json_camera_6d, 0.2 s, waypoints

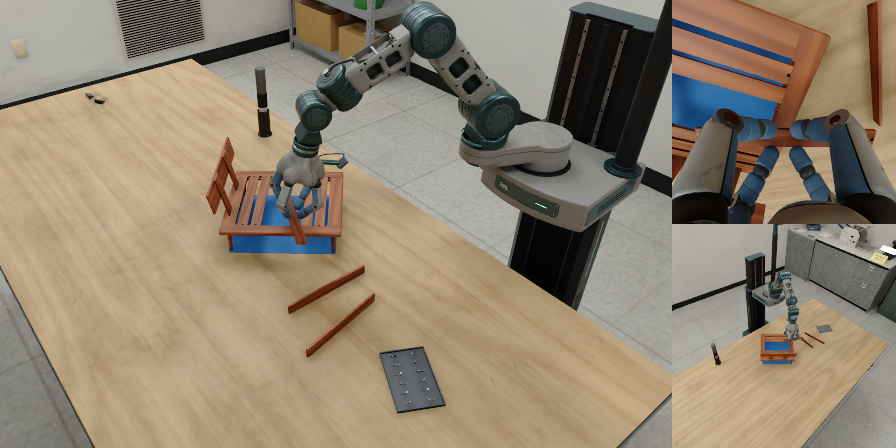R -103 -36 1448, -21 80 57, -48 42 -77, 28, tips 0 -24 154, 23 0 154, 0 22 154, -22 0 154. Base. Camera 1746, 0 -79 -61
{"arm": {"position": [-0.103, -0.036, 1.448], "rotation": [0.854, 0.433, -0.288, -0.475, 0.425, -0.771], "gripper": 0.028, "thumb": [0.000, -0.024, 0.154], "index": [0.023, 0.000, 0.154], "middle": [0.000, 0.022, 0.154], "ring": [-0.022, 0.000, 0.154]}, "base": [0.000, 0.000, 0.000]}

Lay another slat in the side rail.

{"arm": {"position": [-0.149, -0.082, 1.522], "rotation": [0.736, 0.540, -0.409, -0.633, 0.332, -0.699], "gripper": 0.013, "thumb": [0.000, -0.023, 0.154], "index": [0.018, 0.000, 0.152], "middle": [0.000, 0.018, 0.152], "ring": [-0.018, 0.000, 0.152]}, "base": [0.000, 0.000, 0.000]}
